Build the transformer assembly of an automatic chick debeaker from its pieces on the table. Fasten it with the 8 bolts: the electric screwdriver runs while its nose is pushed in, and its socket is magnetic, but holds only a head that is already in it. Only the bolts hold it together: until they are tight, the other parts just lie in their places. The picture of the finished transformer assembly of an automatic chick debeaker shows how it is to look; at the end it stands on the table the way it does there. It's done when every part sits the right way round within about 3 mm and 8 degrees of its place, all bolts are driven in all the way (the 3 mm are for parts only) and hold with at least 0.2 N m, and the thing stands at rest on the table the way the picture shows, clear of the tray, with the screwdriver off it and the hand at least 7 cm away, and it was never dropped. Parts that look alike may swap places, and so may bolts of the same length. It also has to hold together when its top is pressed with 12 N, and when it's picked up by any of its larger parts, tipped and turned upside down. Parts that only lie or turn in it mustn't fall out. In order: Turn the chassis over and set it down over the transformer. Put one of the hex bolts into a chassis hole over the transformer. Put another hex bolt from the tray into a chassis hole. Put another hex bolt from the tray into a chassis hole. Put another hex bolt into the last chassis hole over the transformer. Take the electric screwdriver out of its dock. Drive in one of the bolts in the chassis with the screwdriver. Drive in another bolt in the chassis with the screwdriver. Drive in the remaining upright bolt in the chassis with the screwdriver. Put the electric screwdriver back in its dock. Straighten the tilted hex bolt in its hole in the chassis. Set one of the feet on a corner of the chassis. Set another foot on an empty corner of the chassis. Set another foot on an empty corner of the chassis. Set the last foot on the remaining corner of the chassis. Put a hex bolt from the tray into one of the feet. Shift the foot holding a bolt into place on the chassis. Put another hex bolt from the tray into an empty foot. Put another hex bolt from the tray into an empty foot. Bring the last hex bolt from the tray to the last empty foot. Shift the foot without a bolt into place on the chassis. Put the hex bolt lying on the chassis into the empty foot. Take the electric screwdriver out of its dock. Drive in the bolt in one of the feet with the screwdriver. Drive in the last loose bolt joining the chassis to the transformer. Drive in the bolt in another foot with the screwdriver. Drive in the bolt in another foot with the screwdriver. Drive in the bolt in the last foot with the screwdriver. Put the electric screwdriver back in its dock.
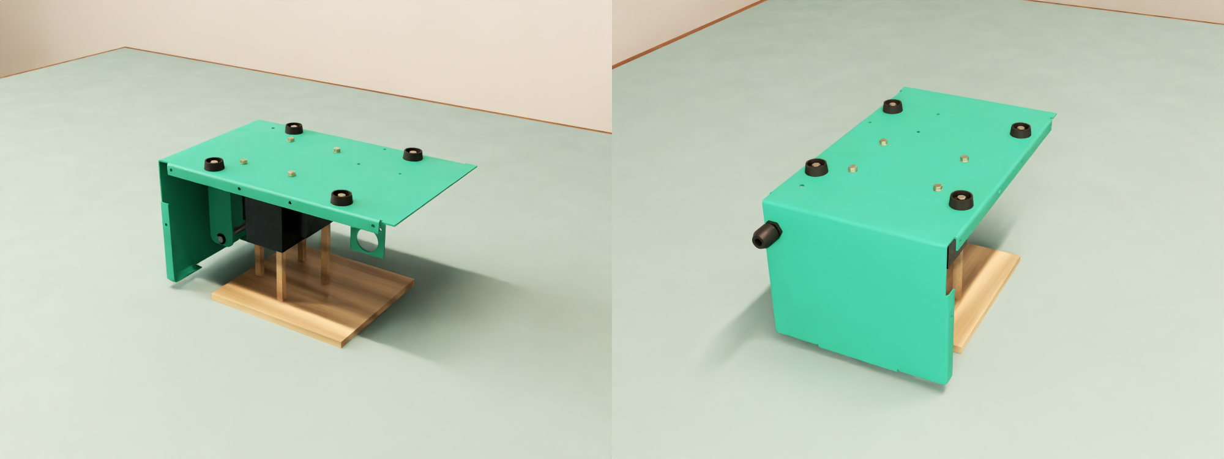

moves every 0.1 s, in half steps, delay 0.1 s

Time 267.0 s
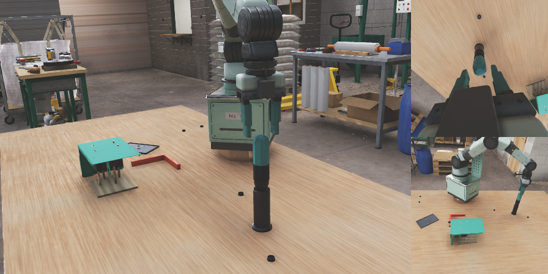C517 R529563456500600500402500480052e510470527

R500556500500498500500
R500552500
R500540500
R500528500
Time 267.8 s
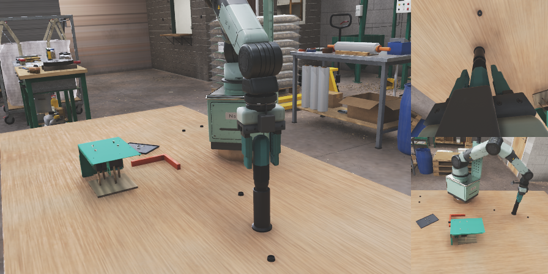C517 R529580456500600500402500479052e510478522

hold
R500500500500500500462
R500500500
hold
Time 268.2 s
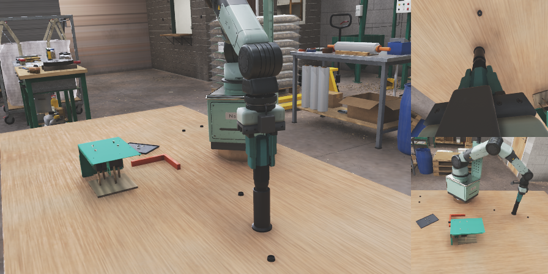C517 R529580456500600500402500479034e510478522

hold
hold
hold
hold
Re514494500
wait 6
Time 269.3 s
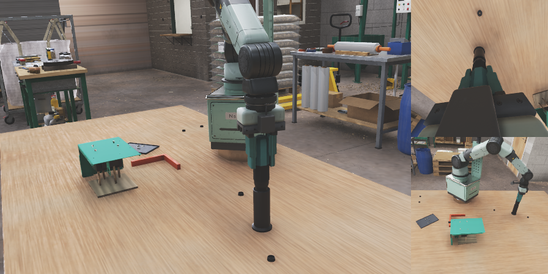C517 R529580456500600500402500479034e511477522

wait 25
R500494500
R500484500
R500470500
R500460500
R500446500
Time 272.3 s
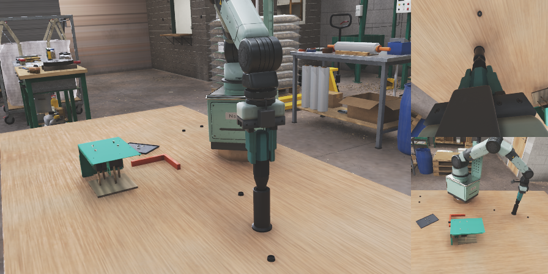C517 R528575456500600501402500479034e511474523

R501432498
R501426498
R498426499
R488426504500502500500
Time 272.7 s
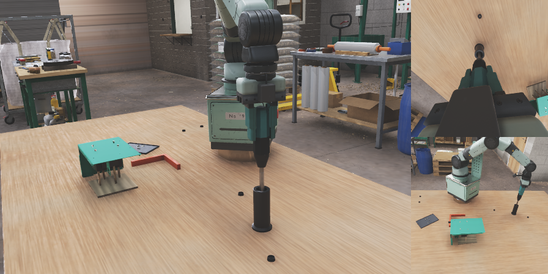C517 R529562456500600500402500479034e512469527

R476428508500506500500
R450446516502514501500
R421470524501520503500
R405488530502522501500
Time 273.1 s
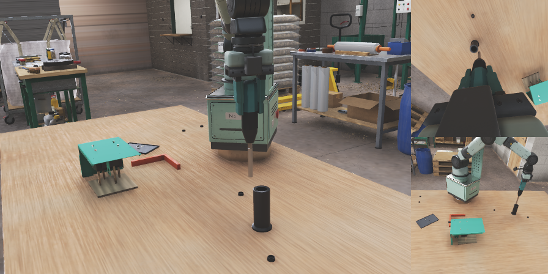C517 R520549458499600501401500486034e510463533

R402496532503524502500
R399498536503526502500
R406498537502526501500
R408496541502524501500
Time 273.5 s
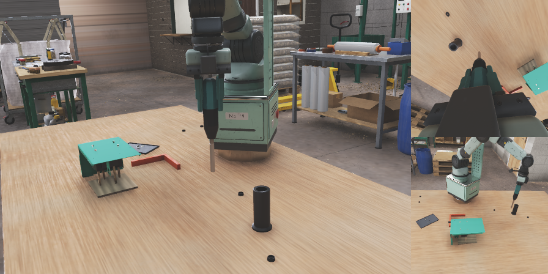C517 R497549467499600503400499507034e501459541

R407494546502524501500
R410494549502526501500
R413492552502526501500
R415488555502526501500
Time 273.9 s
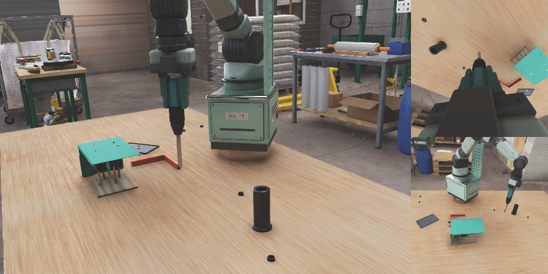C517 R479548476499600504403498524034e496457546

R418488559502526501500
R420488563502528501500
R423486565499528502500
R426484569500528500500
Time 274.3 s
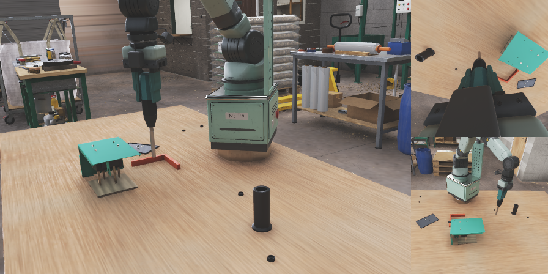C517 R459546492499600505411497546034e491454556

R429482571500526500500
R430482574500528500500
R436480575499528502500
R441478579499528502500
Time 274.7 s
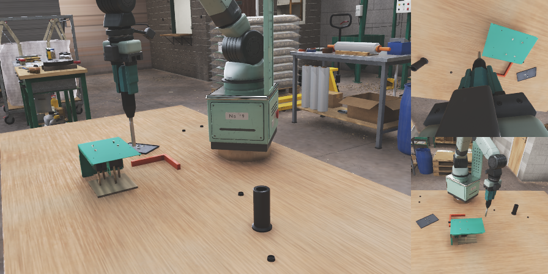C517 R445543506500600504421498562034e488451563

R442476581497528501500
R444474585498528499500
R450474587498530499500
R454478584499530502500
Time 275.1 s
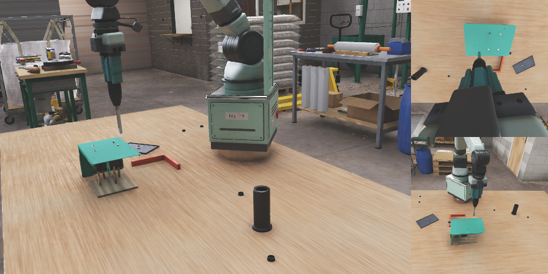C517 R432537526501600502439499579034e488447575

R453482589499530502500
R460500574497524501500
R473522554497516501500
R486532529499510502500
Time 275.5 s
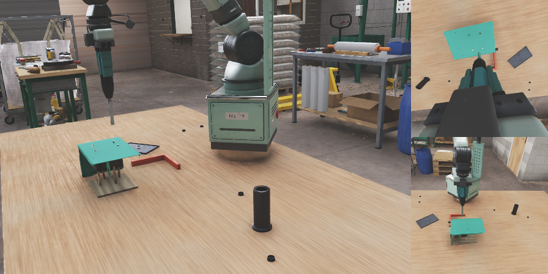C517 R424537540501600500453500588034e488446580

R495526508
R499516502
hold
hold
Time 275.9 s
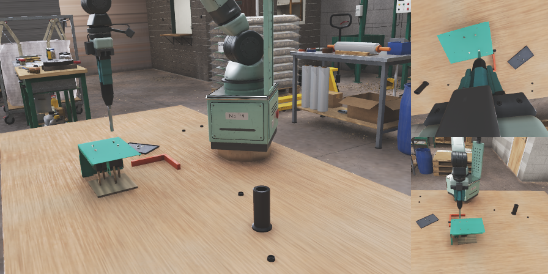C517 R423542543500600500455500590034e486447581

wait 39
R500500500
R501506498503500499500
R501512498504500500500
R499516497
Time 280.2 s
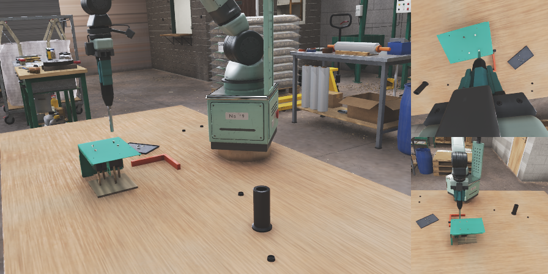C517 R423543543500600501455499589034e485448580

R499518497
R502516497
R502516497
R501514498
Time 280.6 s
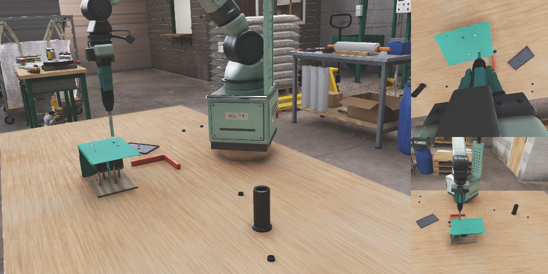C517 R423547542500600502455498589034e484448579

R500510500
hold
hold
hold
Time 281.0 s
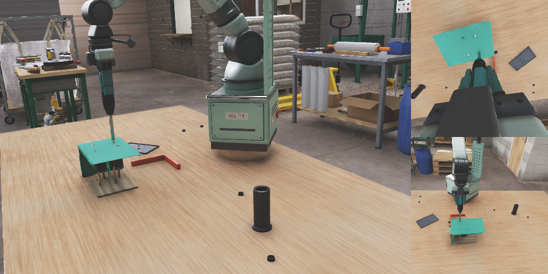C517 R423549542500600502455498589034e483449578

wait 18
R500500500
R500502500
R500502500
R500502500
R500502500
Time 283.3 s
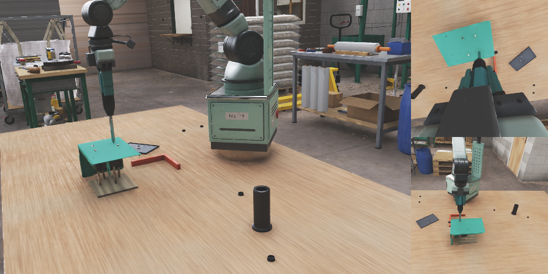C517 R423550542500600502455498589034e483449578

R500502500
hold
R500500500
R500502500
